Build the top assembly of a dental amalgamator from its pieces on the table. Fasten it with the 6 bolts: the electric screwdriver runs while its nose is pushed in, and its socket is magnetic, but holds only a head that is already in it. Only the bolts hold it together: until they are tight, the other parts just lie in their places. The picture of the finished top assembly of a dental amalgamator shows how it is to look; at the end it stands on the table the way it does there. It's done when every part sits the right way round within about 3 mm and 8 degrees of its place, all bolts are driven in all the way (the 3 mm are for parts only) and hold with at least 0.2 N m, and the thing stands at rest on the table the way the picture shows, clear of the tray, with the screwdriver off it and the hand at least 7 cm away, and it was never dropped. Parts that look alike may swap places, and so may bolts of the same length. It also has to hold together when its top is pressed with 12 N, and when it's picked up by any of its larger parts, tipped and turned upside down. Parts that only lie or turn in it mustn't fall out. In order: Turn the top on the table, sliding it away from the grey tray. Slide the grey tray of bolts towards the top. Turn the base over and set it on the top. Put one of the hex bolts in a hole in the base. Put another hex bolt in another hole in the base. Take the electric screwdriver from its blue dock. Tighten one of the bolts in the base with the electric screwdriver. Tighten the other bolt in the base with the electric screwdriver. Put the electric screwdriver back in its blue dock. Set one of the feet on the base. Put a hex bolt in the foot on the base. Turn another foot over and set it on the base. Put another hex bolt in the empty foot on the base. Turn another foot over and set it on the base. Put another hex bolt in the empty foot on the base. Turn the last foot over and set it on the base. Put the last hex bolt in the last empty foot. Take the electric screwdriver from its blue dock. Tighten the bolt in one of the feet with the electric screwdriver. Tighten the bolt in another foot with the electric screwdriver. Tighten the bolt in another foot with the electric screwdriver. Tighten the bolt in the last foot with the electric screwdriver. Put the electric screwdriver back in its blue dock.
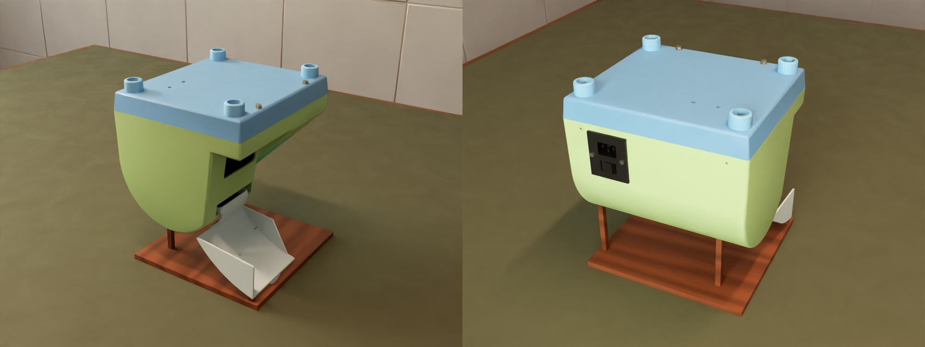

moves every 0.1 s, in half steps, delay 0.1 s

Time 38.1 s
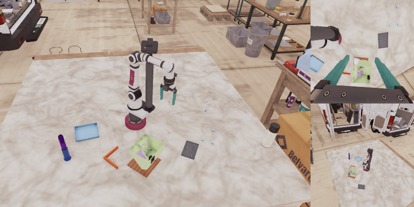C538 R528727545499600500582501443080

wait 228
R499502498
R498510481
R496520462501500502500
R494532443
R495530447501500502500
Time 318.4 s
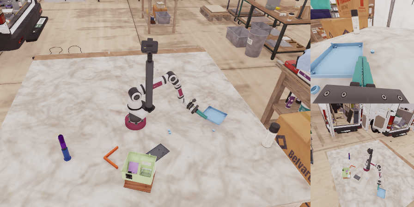C538 R616808597578530445439515422001

R498524492500502500500
R498528490500504500500
R496526491502504499500
R492518488502506499500
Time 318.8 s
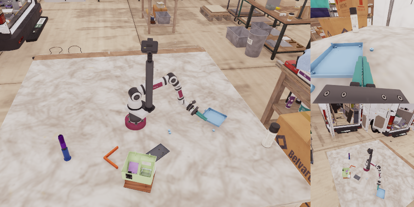C538 R616812596577530444438515423001

R491510484500506500500
R491504484500506500500
R492502486500508500500
R490500487500508500500
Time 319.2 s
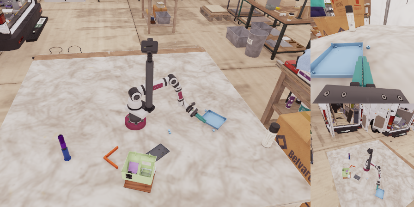C538 R614815593575530441435515426001

R487500486500508500500
R486500484500510500500
R486500484499510498500
R484500485499510498500
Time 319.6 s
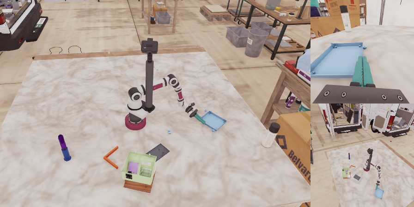C538 R611815590571531436430515430001

R483500486500510500500
R483500486500512500500
R482500484500512500500
R481500482500512500500
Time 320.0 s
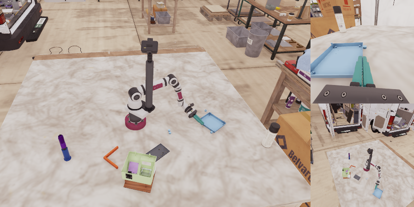C538 R608815586566530431425515436001

R481498482500512500500
R479498483499512498500
R476500482499512498500
R474500481500514500500
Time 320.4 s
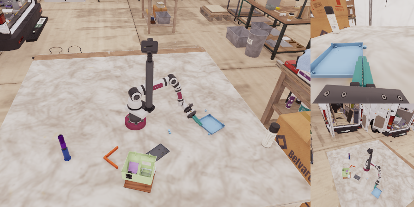C538 R603815583559530425420515442001

R472498482500514500500
R472498482500514500500
R471500480500516500500
R467502480500516500500
